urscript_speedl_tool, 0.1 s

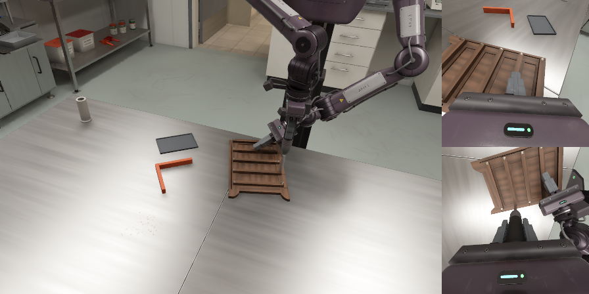R 236 540 806, -1 100 1, 17 -1 99, 31. L 165 696 932, -82 56 -15, -18 0 98, 0. Base. Camera 1490, 3 60 80, 100 -4 0

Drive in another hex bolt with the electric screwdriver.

speedl(in_tool([0.000, 0.000, 0.000, 0.00, 0.00, 0.00]), a=5) # right
rq_move(255) # right
speedl(in_tool([0.000, 0.000, 0.000, 0.00, 0.00, 0.00]), a=5) # left
rq_move(255) # left
set_base([0.000, 0.000, 0.00])
